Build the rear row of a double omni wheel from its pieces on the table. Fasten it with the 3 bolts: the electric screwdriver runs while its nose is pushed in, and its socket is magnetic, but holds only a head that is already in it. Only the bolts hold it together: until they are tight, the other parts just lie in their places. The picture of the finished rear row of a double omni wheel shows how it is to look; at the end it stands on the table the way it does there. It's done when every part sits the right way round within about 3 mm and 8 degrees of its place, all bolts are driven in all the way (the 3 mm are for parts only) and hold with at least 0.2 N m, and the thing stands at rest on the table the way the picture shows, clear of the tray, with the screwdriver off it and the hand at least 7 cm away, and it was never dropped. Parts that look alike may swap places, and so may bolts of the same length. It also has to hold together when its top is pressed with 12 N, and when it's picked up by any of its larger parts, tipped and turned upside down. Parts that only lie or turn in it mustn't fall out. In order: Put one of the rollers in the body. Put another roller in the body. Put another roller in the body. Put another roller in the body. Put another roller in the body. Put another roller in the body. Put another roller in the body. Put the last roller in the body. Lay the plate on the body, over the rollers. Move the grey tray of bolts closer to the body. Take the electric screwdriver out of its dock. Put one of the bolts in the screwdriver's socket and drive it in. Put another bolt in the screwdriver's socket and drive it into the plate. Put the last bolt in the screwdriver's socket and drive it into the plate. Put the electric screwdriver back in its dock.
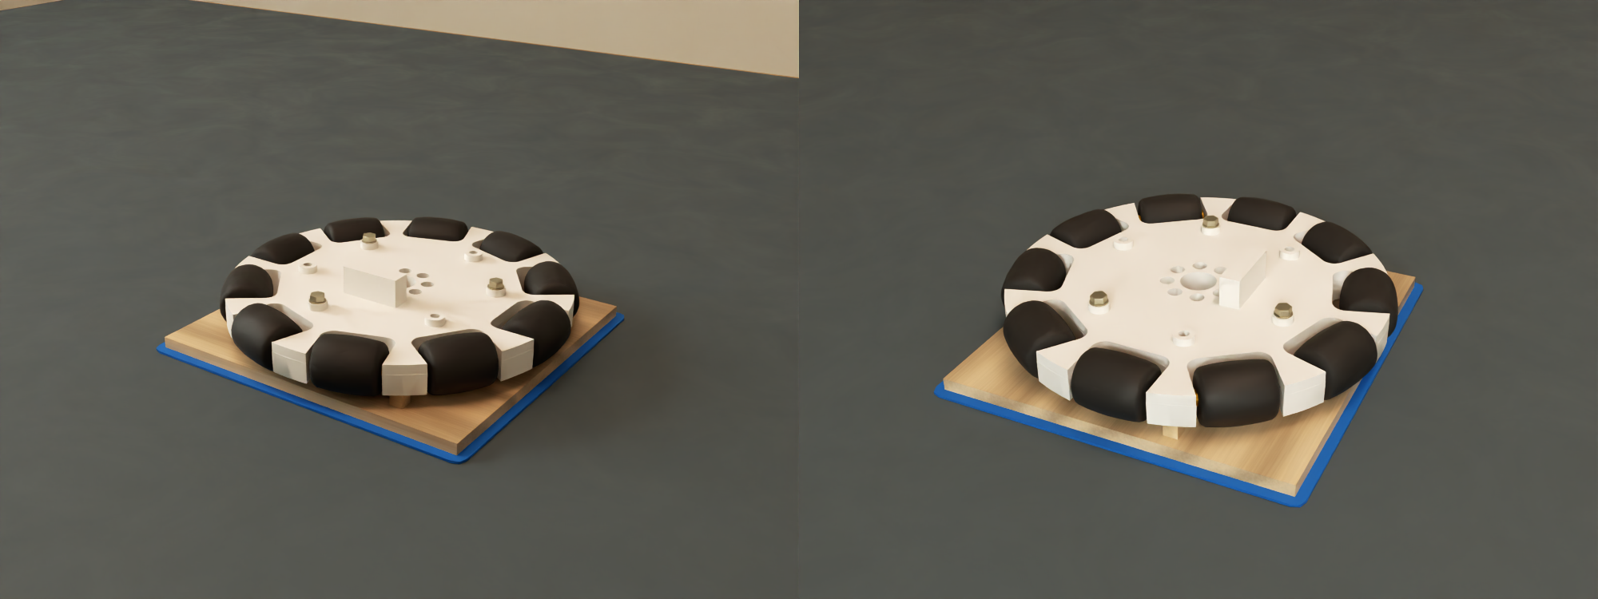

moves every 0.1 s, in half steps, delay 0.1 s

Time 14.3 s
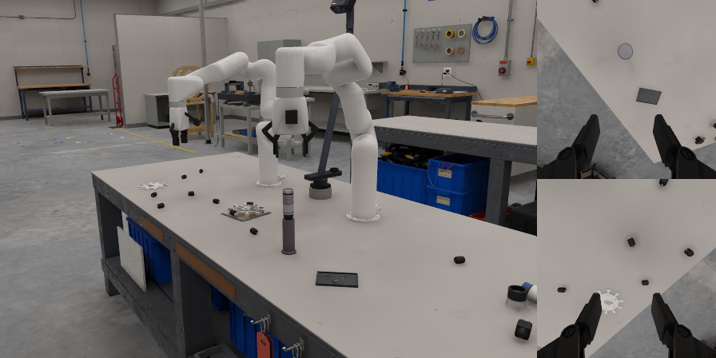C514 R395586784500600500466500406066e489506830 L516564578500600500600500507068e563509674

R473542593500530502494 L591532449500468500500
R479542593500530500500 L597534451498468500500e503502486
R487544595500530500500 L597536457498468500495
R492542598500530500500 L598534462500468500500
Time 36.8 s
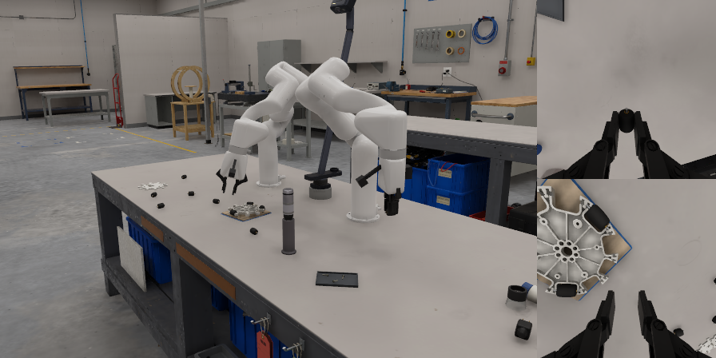C514 R453626719476597496403476501033e529519792 L587607591503600506488494599020e539522679

R409504557498508496500 L402458532506506500500
R415504559498508496500 L404458535e483526559
R414504563498508496500 L402460534504504500500
R418506565500508494500e450490491 L402462534506506500500
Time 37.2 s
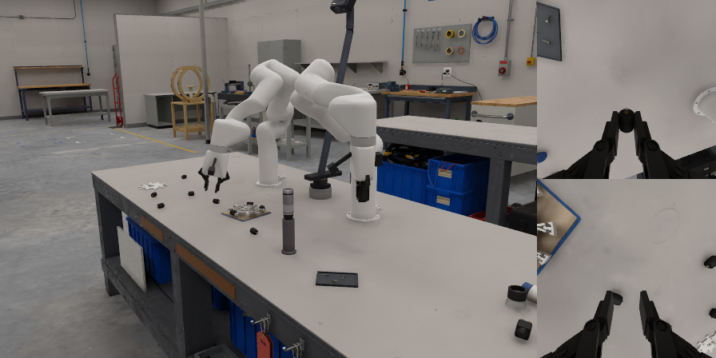C514 R434627732479598497402480507035e517514790 L567598599503600508491492599020e535527694

R420504566500508496500 L404468539506506500500
R422502570498508496500 L401472542506506500500
R424502574498508496500 L403478547504506500500
R425502580500508496500 L403484553504506500500e503520544
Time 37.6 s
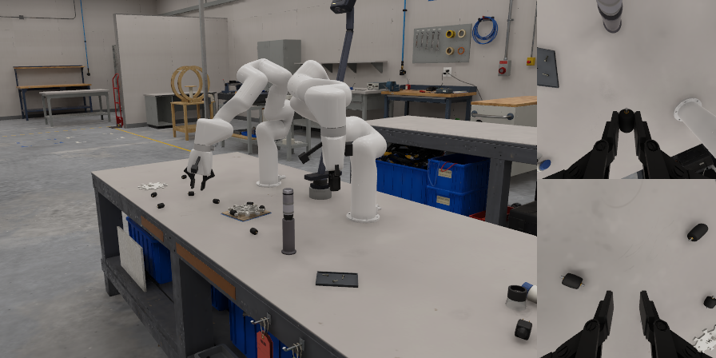C514 R417628747483598497402483513035e506512789 L547592607504599511496489599020e535531705

R433502582500508496500 L407492557506506500500
R439502589498508496500e455496509 L409498557506506500500
R443502593498508496500 L413502559504506500500
R451504591500508496500 L416510565504506500500e510520539
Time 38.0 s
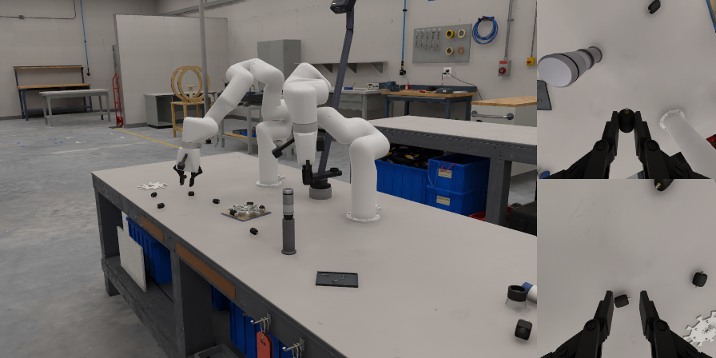C514 R403628765486599497403487519035e495510791 L526590619505599514500486599020e536535714

R453502595500508496500 L420516570506506502500
R460502596500508496500 L422524572506506500500
R460498598500508496500 L428530570504506500500e512524537
R464502600500508496500 L428538574504506500500
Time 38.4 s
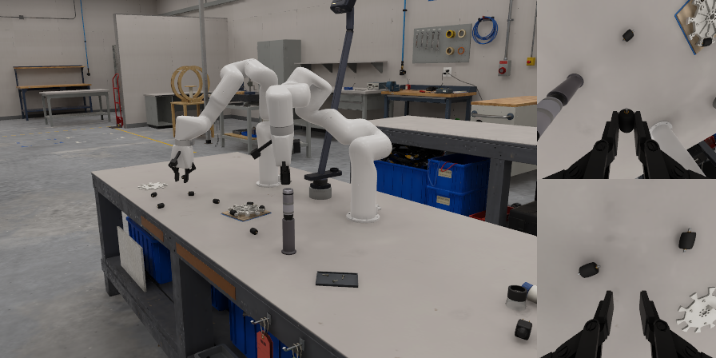C514 R393629786489599498403490524035e486510794 L510594635506598517505483598020e539539722

R468504602500508496504e464506500 L432542572504504502500
R476504601500508496500 L436546572504504502500
R478502605500508496500 L438550577504506500500e514524531
R482504607500508496497 L442548577504506500500
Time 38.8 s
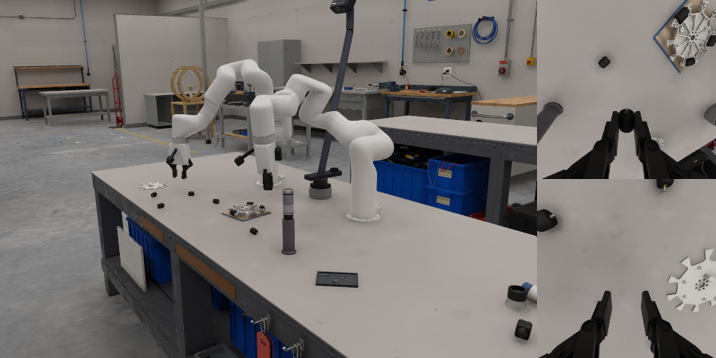C514 R387629808493600498405493530039e479511795 L495604651506598519508480598020e542544730

R484506603500508496500 L444548577504506502500e515524527
R488504603502508496500 L446548575504504502500
R490502608500508496500e456516503 L441552581504504500500
R494502606500508496500 L444550577502504502500
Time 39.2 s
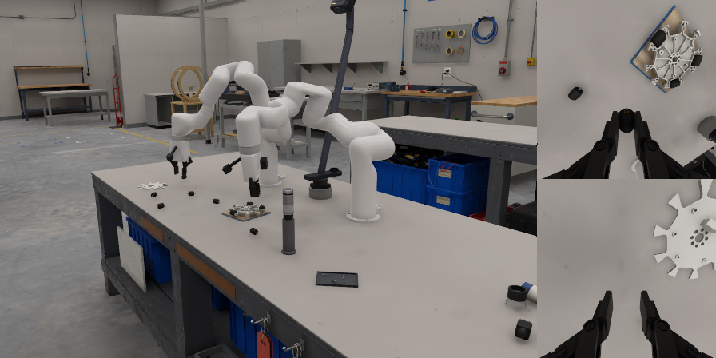C514 R384630831496600499407496535037e470513797 L483614668507597522512477597020e545549735

R498504602500506496500 L448552573504506502500e505524516
R500504600502506496500 L454552566
R503502582500506496500 L463550548504504500500
R503500552500504498504 L474544531504504502500
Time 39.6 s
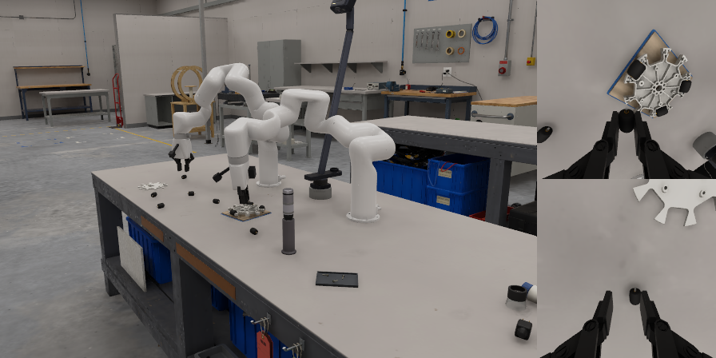C514 R384631852499600500408500540037e460517799 L473626683508597524516475596020e546554738

R502498534 L487542515504504502500
L492536506502504502500e492516502
L498526498
R500500498500500500497 L500512500
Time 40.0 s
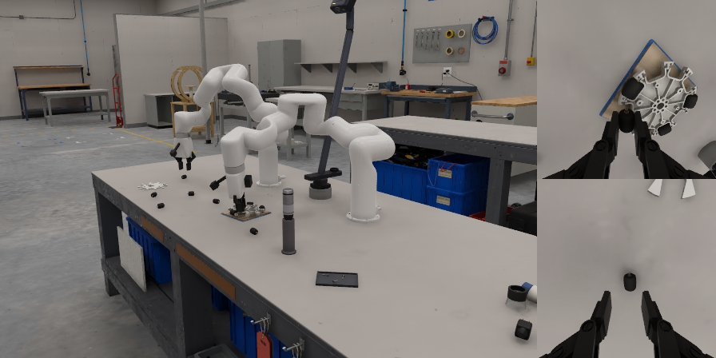C514 R384631858500600500409500541041e457518802 L470634686509596526519473595020e544557738

R500500500
hold
R500500500500500500507
hold
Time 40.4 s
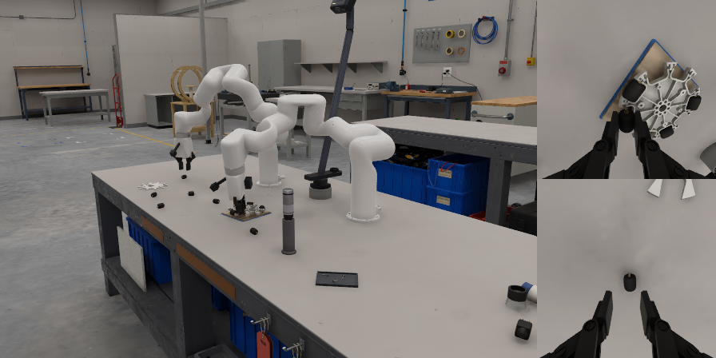C514 R384631858500600499409500541038e457518802 L470635686508596525519473595020e544558738

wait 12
L500502500
L500504500
L502508500502500500500
L502510500
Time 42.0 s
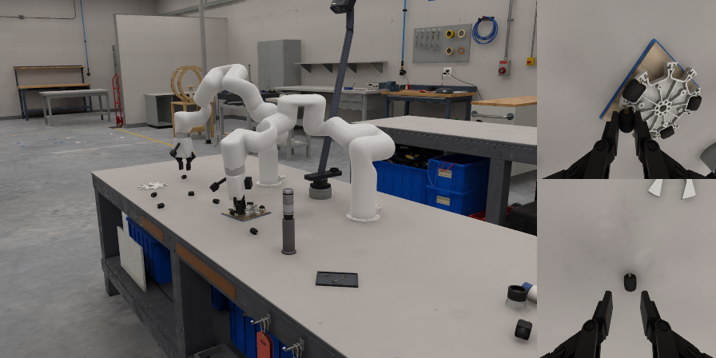C514 R384631858500600499409500541038e457518802 L470635686508596525519473595020e544558738

L502508500500498502500
L500508502
L500508500
L500500500
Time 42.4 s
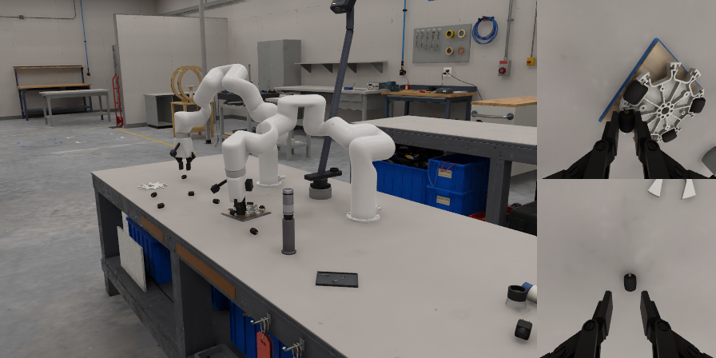C514 R384631858500600499409500541038e457518802 L470637686507596526518473595020e544558739

hold
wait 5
L500500498
L502502498
L504504496
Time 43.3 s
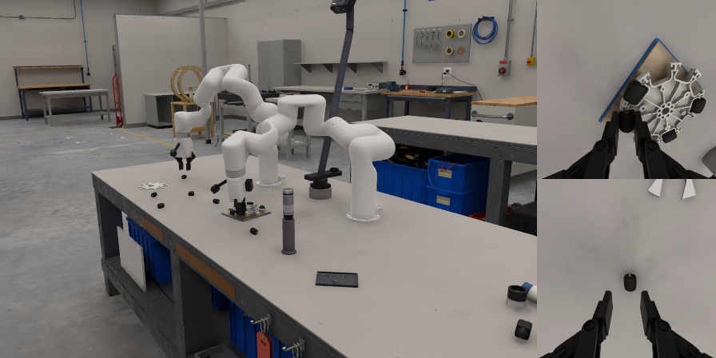C514 R384631858500600499409500541038e457518802 L470637686507596526518473595020e544558739

L506506498
hold
L502506500
hold
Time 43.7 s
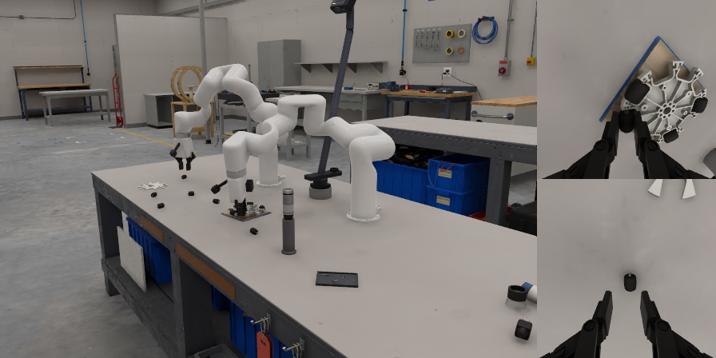C514 R384631858500600499409500541038e457518802 L470638686507596526518473595020e544558739

L498506500
L496506502
hold
L496504502
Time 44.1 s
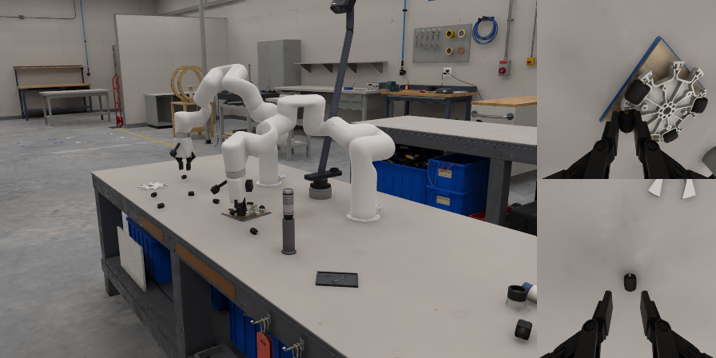C514 R384631858500600499409500541038e457518802 L470638686508596526518473595020e544558738

L498504500
L502502500
hold
L502504500
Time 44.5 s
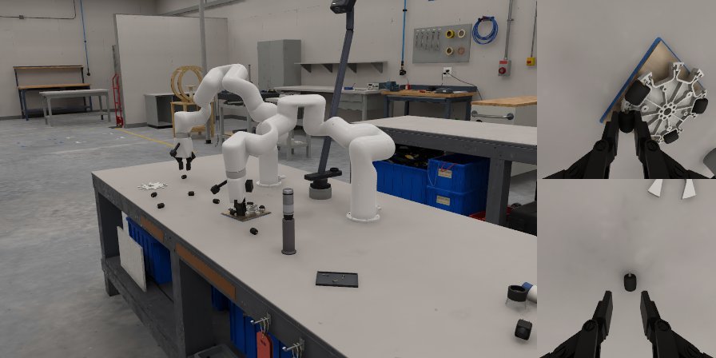C514 R384631858500600499409500541038e457518802 L470638686507596526518473595020e544558739

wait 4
L500504500
L498504500
L496504498
L498504498
L504504496
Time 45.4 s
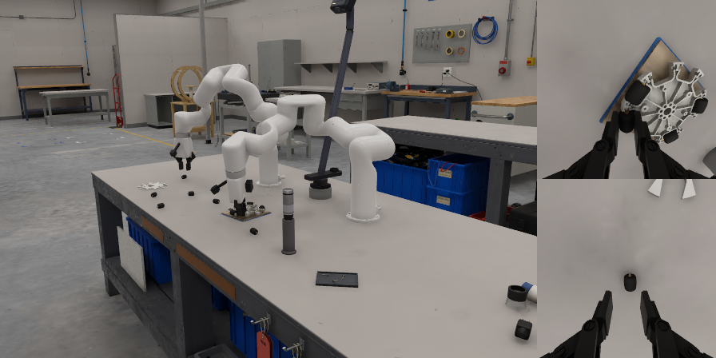C514 R384631858500600499409500541038e457518802 L470638686507596526518473594020e544558738

L504502498
hold
L500504502
L496504504
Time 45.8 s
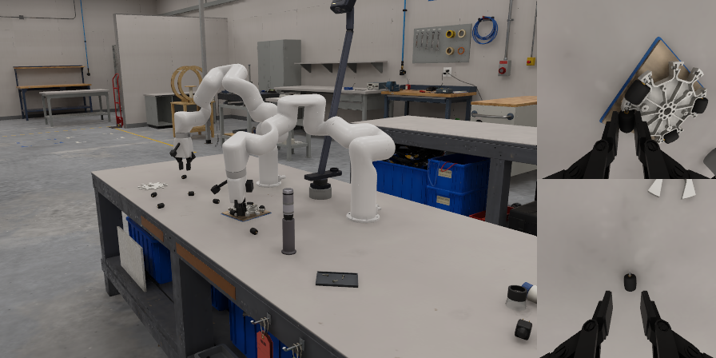C514 R384631858500600499409500541038e457518802 L470638686507596526519473594020e544558739

L500504504
L504504502
hold
L498504498
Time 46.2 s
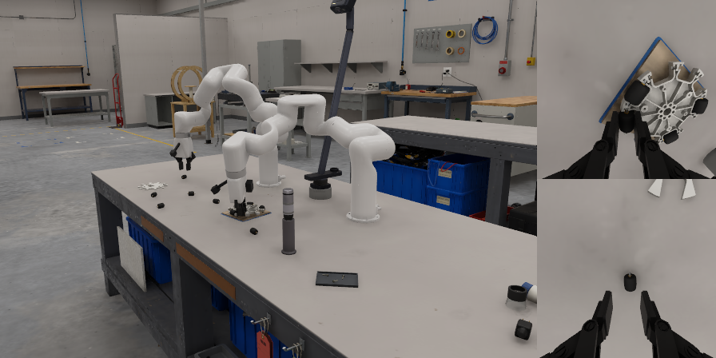C514 R384631858500600499409500541038e457518802 L470638686507596526518473595020e544558739

hold
hold
L500500498500500500500
hold
hold
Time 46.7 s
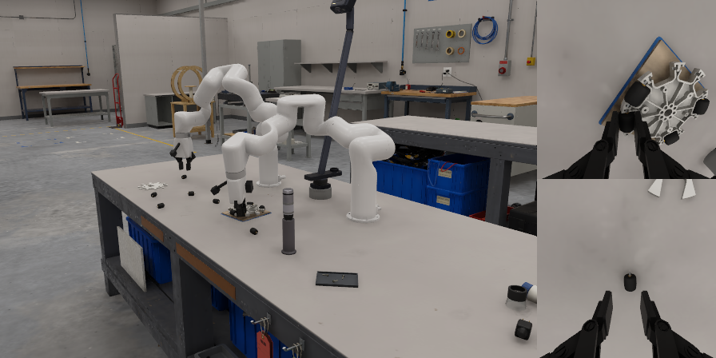C514 R384631858500600499409500541038e457518802 L470638686507596526519473594020e544558738

hold
Le513340411
hold
hold
R500500500 L500500500500500500500
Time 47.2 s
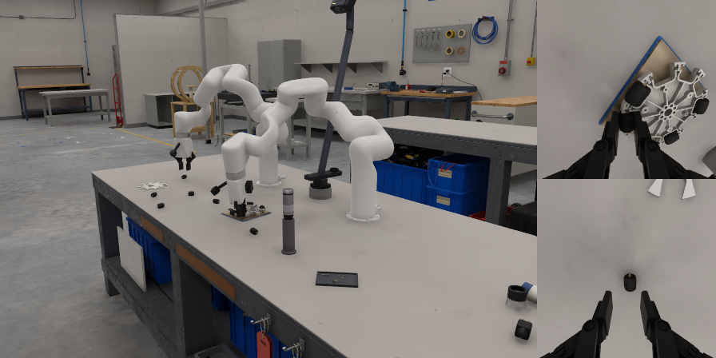C514 R384631858500600499409500541038e457518802 L470639686508596527518472594020e545539727

hold
hold
hold
hold
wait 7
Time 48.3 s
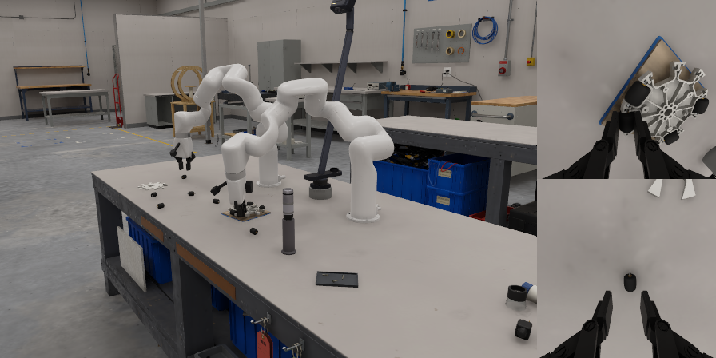C514 R384631858500600499409500541038e457518802 L470639686508596527518472594020e545539728

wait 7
L500500500500500500514
R498504500500498500500 L500500500500500500511
R496512500500496500500
R494524500500492500500 L500496500
R492534500500492500500 L498486498
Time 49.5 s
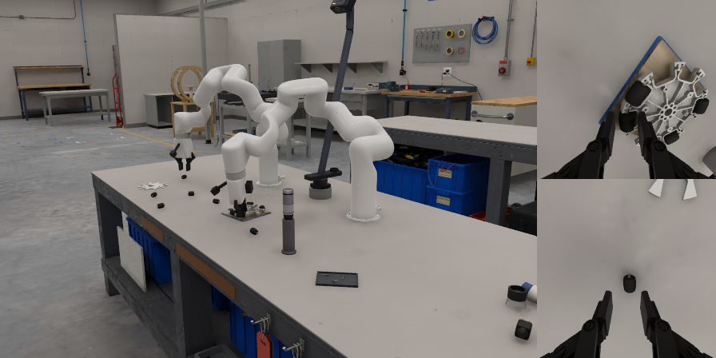C514 R384632858500600499408500540038e456519802 L470639686508596527518472594032e545539728

R494534500500494500500 L498474498
R498528500 L498462498
R500520502 L500454502
R500516498500500500462 L498444500
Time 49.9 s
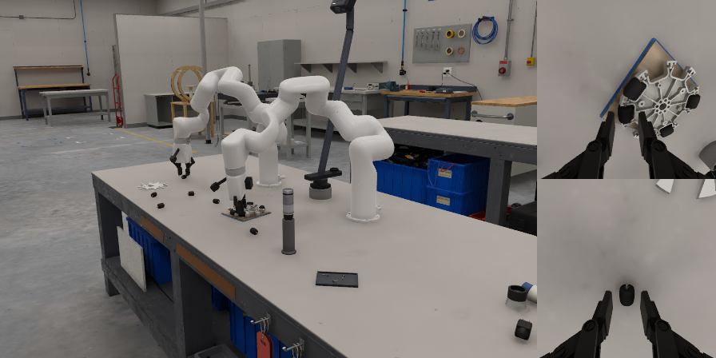C514 R383639859500600500407500536038e451522802 L470634686508596527519472594031e546536727

R502510500 L500452500
L498466500e508492500
L500482500
hold
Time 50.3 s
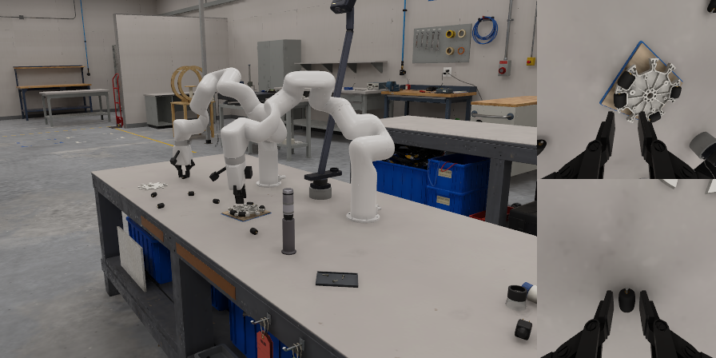C514 R383641858500600499407500536030e450523802 L470624685508596527518472594031e549533726

hold
hold
hold
hold
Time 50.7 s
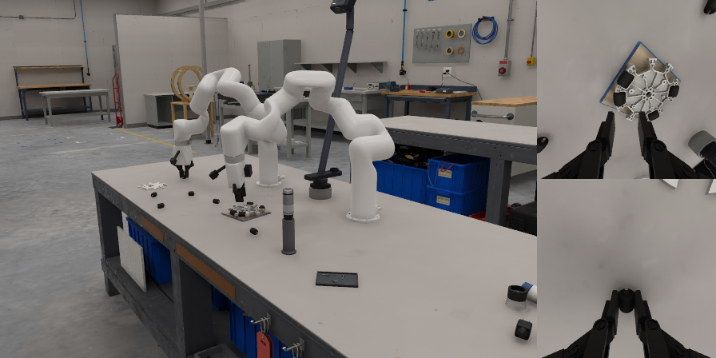C514 R383641858500600499407500536020e450523802 L470623685508596527518472594031e549533726

hold
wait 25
R500494500 L502502494498504502500
R500482500 L507502482498510504500
R502462494 L514506465496518506505
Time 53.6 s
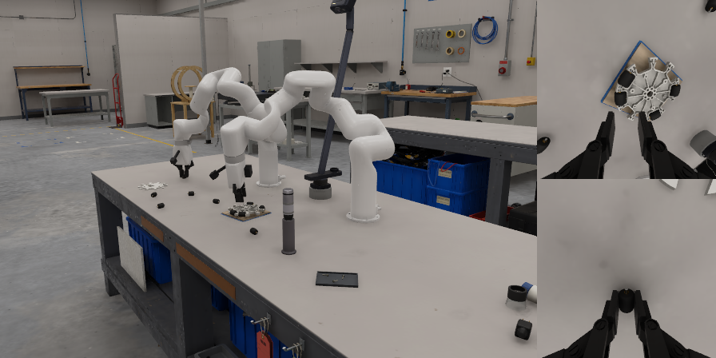C514 R383640858500600500407500536020e451522802 L470623685508596526521473594031e549533726

R507442484498500496500e538474494 L519510445491526510500
R518442461498502494500 L521514439489532509503
R532464432496502492500 L522512437489534509500e496500498
R545486410496502492500 L524512435489534509500
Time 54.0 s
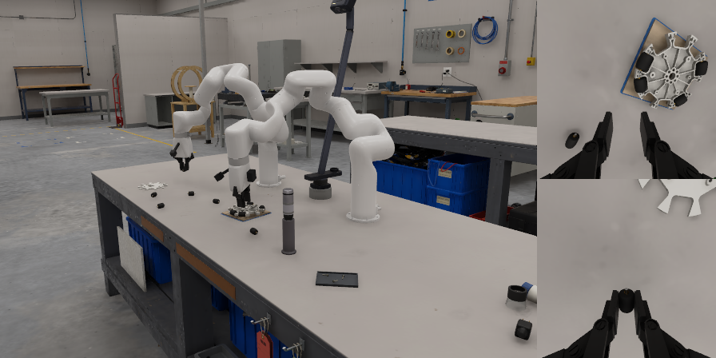C514 R385629852502600498407502537020e459517801 L474625673506598519541480589036e549531725

R552496403498502492500e568472496 L524512431489534509500
R551500405498502492500 L524510431488534507500
R551502405498502492500e560480507 L524512431488536507500e492500494
R549502409498502494500 L522512435488536507503
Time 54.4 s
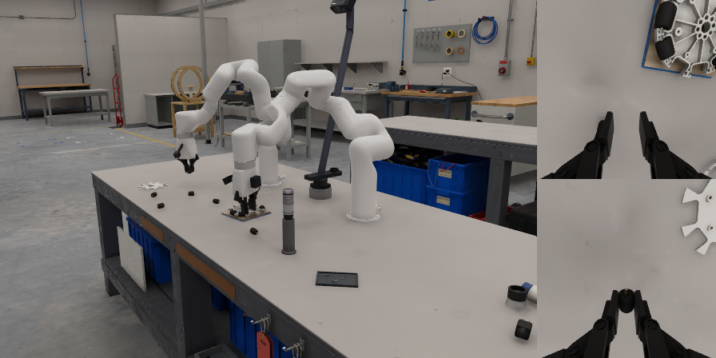C514 R396628832507600497408508538020e473511801 L479628659504599510564490576034e548531723

R548502403496502494500e550488499 L524512433488534505500
R547502405496502492500 L519512445490530503500
R547500405498502492500 L514510459492522504500
R551500405498502494500 L507506476494514502500
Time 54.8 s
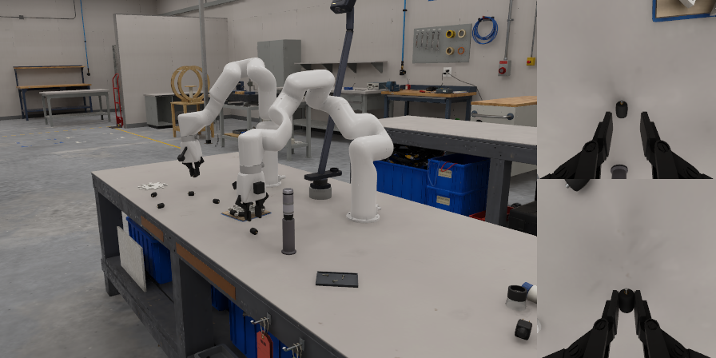C514 R405629814511599495409512539020e484508800 L483630647502600503579497561037e546530720

R552500401498502494500
R551498405496502494500 L500500498
R550496403496500494500
R547496407496502494500
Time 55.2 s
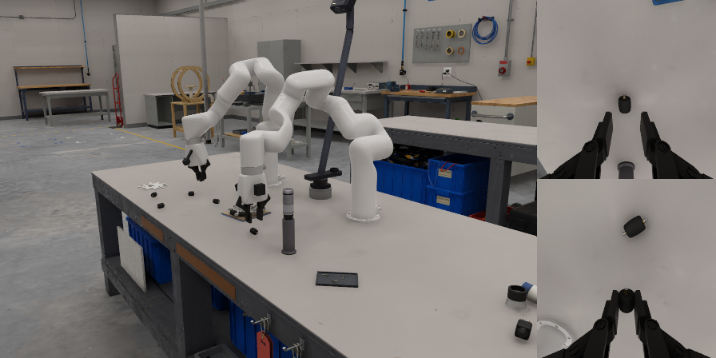C514 R417629791515599494410516541020e496510791 L484631643501600500583499556037e546530719

R547498407496502492500
R551500405
R552500403498500494500
R551500405498502494500
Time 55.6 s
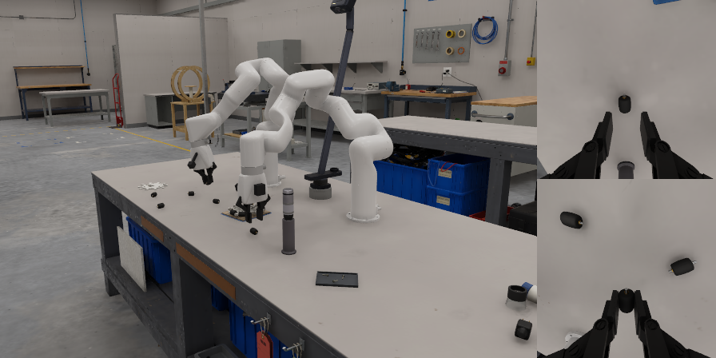C514 R428628770519598492412521542020e505512788 L484631643501600500583499556037e546530720

R549500407496502492500
R549502405496502494500
R548500403496502494500
R550498403498502494500
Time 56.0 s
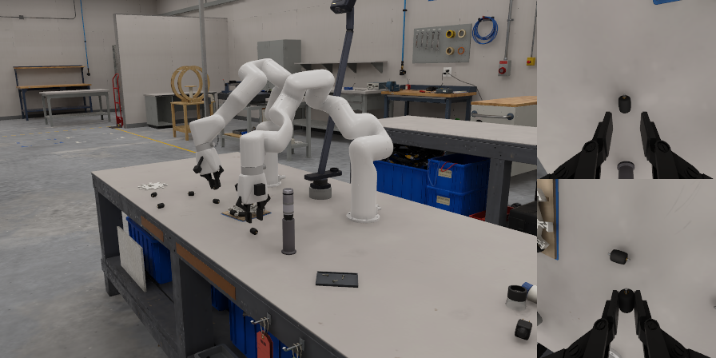C514 R438629750524597490413526543020e509513787 L484631643501600500583499556037e546530720

R549496405496502494500
R549496409496502494500e509512482
R547498409496502494500
R547502409498502494500
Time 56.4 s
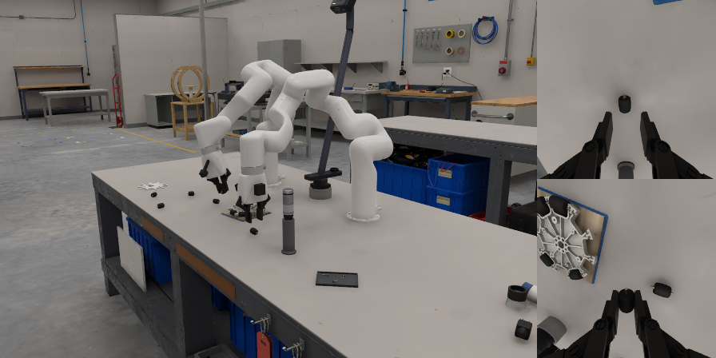C514 R449628730528595489415530544020e510515785 L484631643501600500583499556037e546530720

R543506416498502494500e508522466
R532514434496502494500
R523526453496502494500
R509532474498504494500
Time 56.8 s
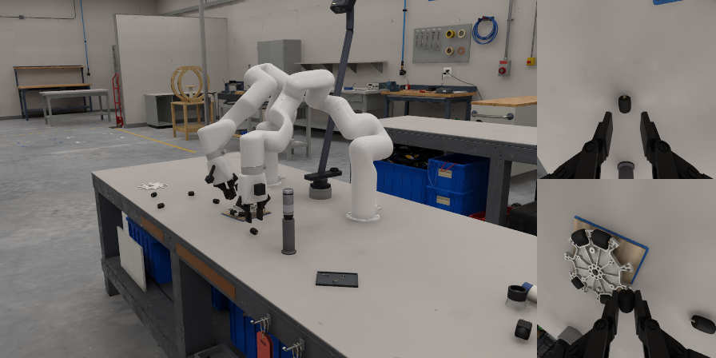C514 R457630713533594488417535544020e511520778 L484631643501600500583499556037e546530720

R503530488
R498520496498502498500
hold
R498502502
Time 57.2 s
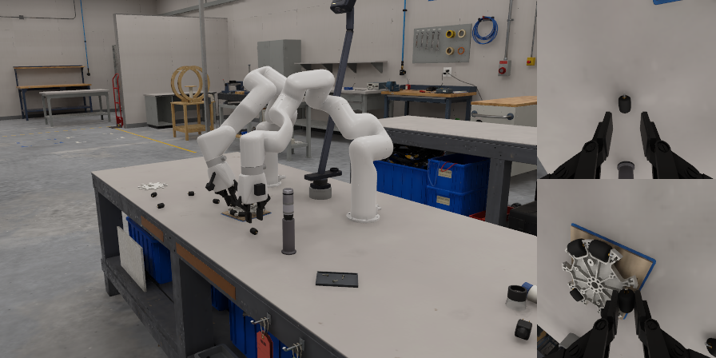C514 R459636710535593486419537545020e510523773 L484631643501600500583499556037e546530720

hold
hold
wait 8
R500504502498500500500
R500506502
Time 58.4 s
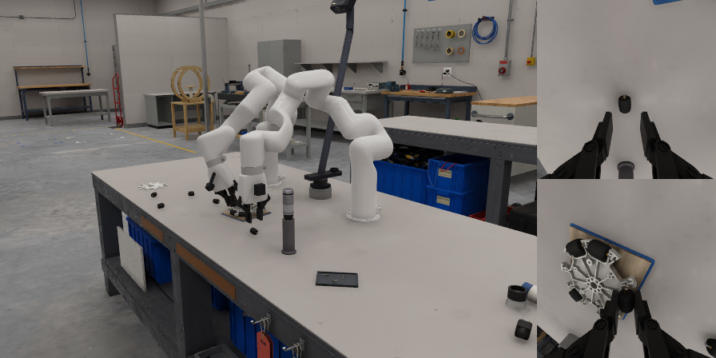C514 R458636711535593486419537545020e510523773 L484631643501600500583499556037e546530720

R500508504498502502500
R500508502498502502500
R500508502
R498508502
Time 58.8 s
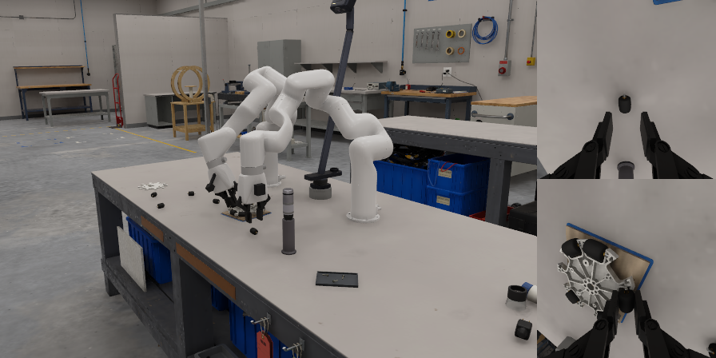C514 R458637711534593484419538545020e510523773 L484631643501600500583499556037e546530720

R500506502
R500506500
R500500500
hold
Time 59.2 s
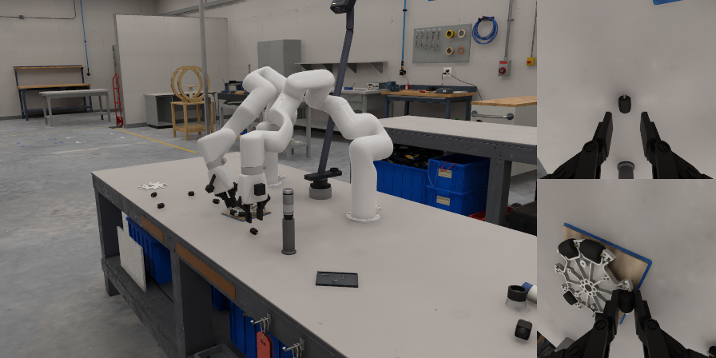C514 R458638711535593484419538545020e510523772 L484631643501600500583499556037e546530720

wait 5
R500502498
R500504496
hold
R500504496
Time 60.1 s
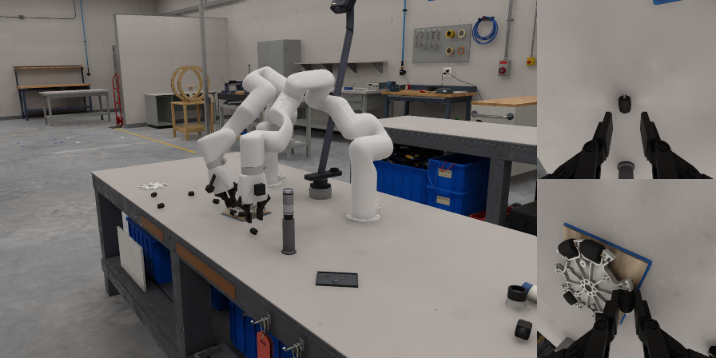C514 R458638711534593484419538546020e510523772 L484631643501600500583499556037e546530720

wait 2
R502502498
R504502502
hold
R504502502
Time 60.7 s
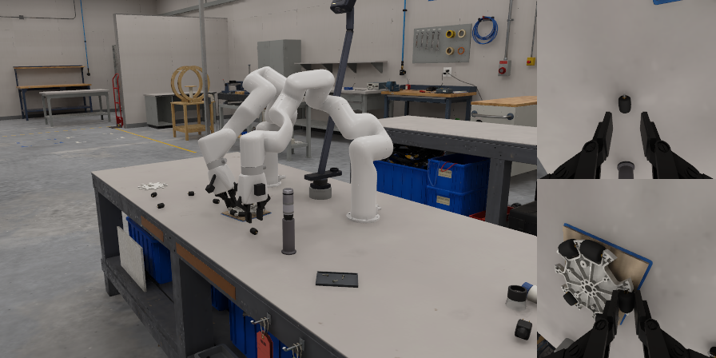C514 R458638711534593484419537545020e510523772 L484631643501600500583499556037e546530720

R502502500
R500504498
R500506498
hold
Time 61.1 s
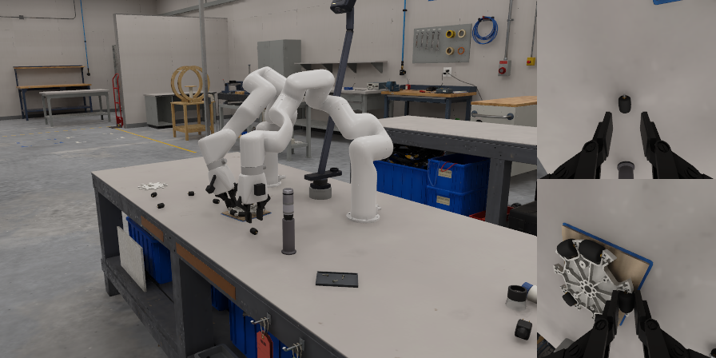C514 R458639711534593484419538545020e510524772 L484631643501600500583499556037e546530720

R500504500
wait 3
Re405450547
hold
hold
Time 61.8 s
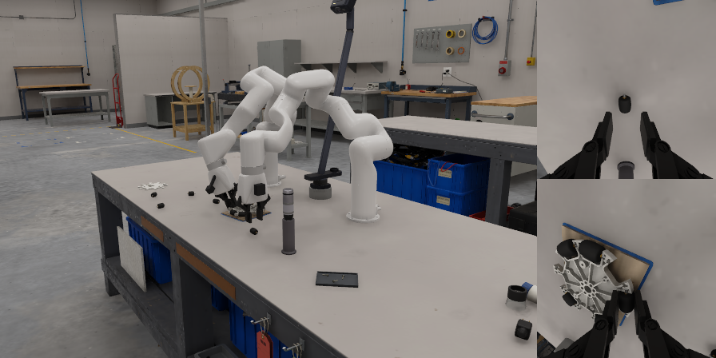C514 R458639711535592484420538546020e501519776 L484631643501600500583499556037e546530720

hold
hold
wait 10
R500502500500500500515
R500502500500500500511 L500510500500498500500
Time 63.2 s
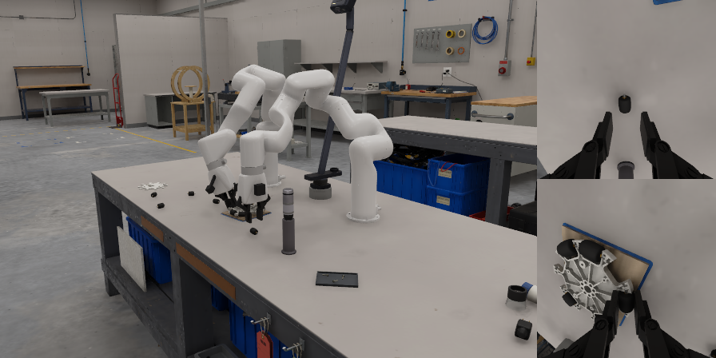C514 R458639711534593484419538545020e498517778 L484631643501600500583499556037e546530720

L498524500500494500500
R500496500 L500536500500494500500
R496486500 L500540500
R494470500 L502534498500498500500
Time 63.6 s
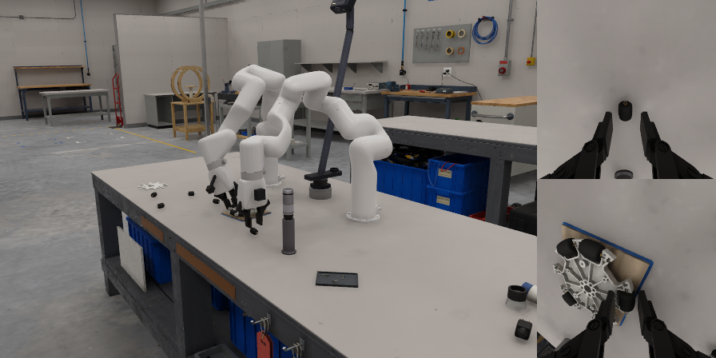C514 R458638711534593484419538545031e498517778 L484637643501600500581499559037e544532719

R496460502 L500522500500498500463
R498450500 L498510500
R498448500
R500456498 L500500498
